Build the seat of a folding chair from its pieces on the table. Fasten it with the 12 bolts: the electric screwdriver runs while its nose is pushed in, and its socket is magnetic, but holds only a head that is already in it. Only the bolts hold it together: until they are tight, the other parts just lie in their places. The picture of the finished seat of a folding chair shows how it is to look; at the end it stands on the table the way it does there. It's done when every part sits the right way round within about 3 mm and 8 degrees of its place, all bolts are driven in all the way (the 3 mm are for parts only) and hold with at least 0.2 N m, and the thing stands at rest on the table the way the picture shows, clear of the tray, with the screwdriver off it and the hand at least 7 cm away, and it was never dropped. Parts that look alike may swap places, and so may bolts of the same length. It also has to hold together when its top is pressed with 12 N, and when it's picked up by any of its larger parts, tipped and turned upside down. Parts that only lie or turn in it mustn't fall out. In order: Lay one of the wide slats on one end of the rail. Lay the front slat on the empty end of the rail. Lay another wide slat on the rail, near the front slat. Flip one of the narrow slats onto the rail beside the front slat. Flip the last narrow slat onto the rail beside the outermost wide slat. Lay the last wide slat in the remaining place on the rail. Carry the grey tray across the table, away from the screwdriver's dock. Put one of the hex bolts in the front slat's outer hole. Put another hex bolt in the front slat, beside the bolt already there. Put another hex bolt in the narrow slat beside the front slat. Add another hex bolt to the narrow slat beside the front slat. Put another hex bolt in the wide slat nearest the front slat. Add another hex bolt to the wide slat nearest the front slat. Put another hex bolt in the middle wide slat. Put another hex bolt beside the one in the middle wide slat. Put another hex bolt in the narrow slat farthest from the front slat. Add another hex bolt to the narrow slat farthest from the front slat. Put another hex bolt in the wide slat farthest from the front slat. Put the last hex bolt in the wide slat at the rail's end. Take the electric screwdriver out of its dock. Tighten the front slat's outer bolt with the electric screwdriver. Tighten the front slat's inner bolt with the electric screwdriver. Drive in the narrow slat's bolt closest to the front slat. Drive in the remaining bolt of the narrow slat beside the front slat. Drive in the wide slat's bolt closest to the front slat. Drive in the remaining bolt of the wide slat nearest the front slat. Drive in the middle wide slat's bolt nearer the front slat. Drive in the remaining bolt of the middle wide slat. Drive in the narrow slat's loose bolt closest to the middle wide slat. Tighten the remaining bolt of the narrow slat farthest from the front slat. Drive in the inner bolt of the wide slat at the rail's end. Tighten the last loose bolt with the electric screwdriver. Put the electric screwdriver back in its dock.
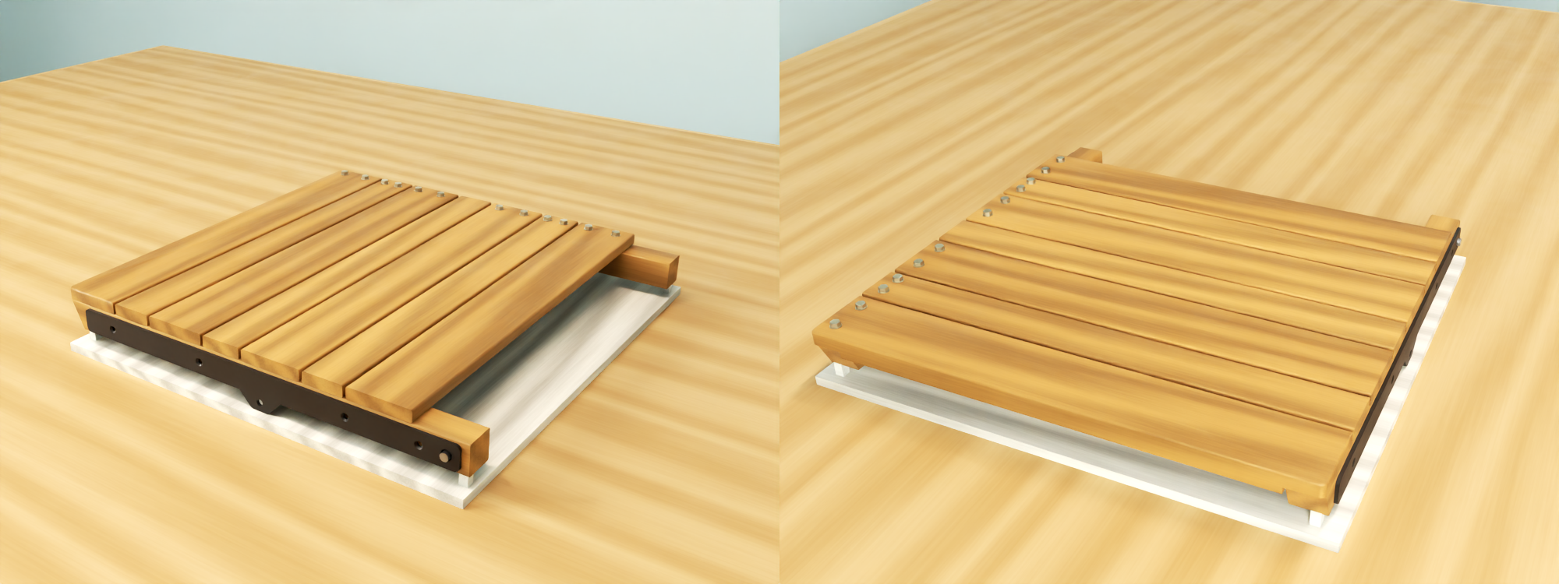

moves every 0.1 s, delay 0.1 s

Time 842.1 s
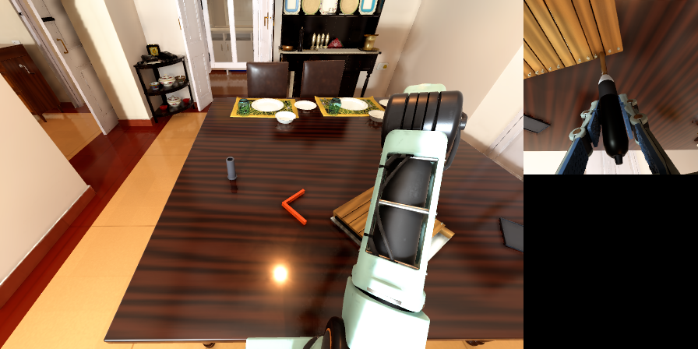C541 R642617410541587526447501585029e561535322

R505493492
R505500493
R503502496
hold
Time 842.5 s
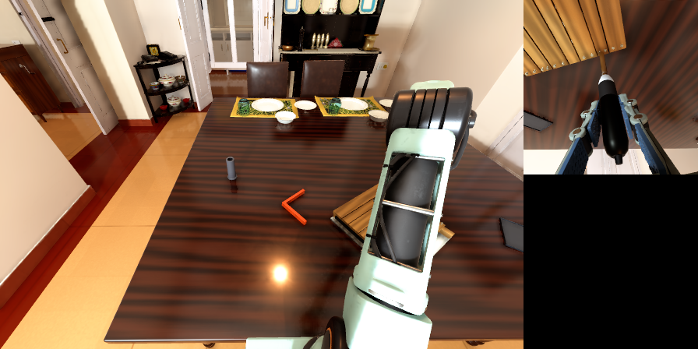C541 R643616407541587526447501585029e562534321

hold
R500500499
hold
hold
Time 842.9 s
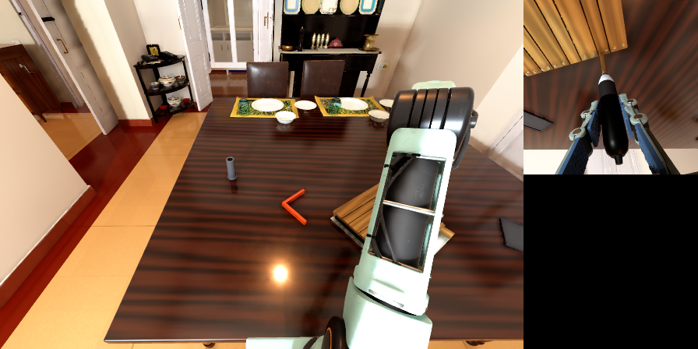C541 R644616407542587526447501585029e562534321

hold
hold
hold
hold
